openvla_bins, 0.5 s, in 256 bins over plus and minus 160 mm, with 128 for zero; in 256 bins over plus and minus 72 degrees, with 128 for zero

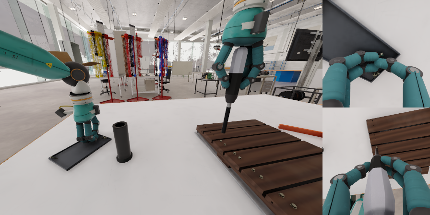R 187 -64 281, 1 94 35, 100 -4 7, 18, tips 0 -18 144, 12 17 146, -12 19 146. L -256 119 407, 1 93 36, -17 -36 92, 0, tips 0 5 128, 12 -4 129, -12 -3 129. Base. Head -4 20. Camera 257, 0 -94 -34

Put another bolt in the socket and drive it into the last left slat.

128 128 128 128 128 128 7 128 128 128 128 128 128 128 128 128 128 112 122 128 128 128 0 128 126 127 128 130 127 128 129 127 128 128 128 128 128
